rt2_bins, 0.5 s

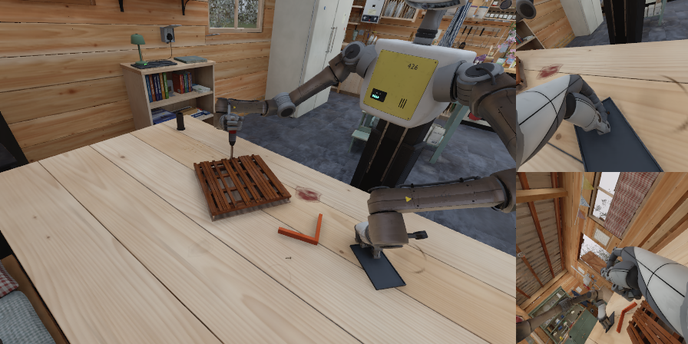R 624 -253 238, -49 85 20, 86 43 27, 0, tips 25 84 119, 26 83 97, 6 38 65, -12 33 62. L 495 319 5, -22 23 -95, 52 85 9, 0, tips 19 -44 122, 20 -56 123, 7 -47 78, -11 -43 70. Base. Camera 1104 475 605, -50 -65 -57, -83 55 9

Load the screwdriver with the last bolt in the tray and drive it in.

0 128 128 128 128 128 128 254 128 128 128 128 128 128 128 128 128 128 128 128 128 129 137 128 128 128 254 128 128 128 128 128 128 128 128 124 128 128 124 128 128 128
